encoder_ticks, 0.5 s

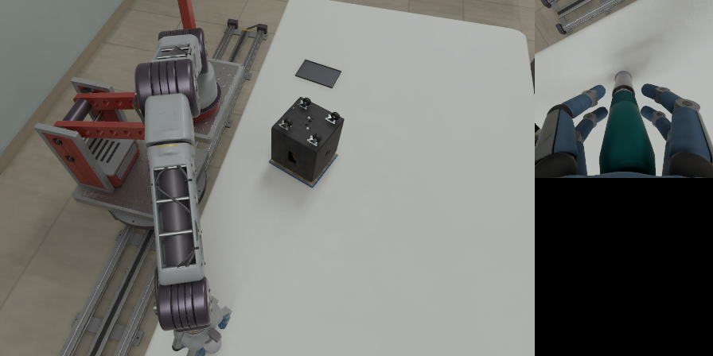R joints 66 55 58 0 68 -135, 590 -666 127, -2 1 -100, 35 93 1, 50, tips 18 -33 147, 18 33 146, -18 33 146, -18 -33 147. Torso joints 355. Base. Camera 764 -795 1001, -14 52 -84, 96 27 0
2803,2672,2707,2044,2827,509,50,18,-33,147,18,33,146,-18,33,146,-18,-33,147,355,0,0,2048

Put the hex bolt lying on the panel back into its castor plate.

2802,2646,2682,2044,2879,509,70,18,-43,147,18,43,146,-18,43,146,-18,-43,147,355,0,0,2048
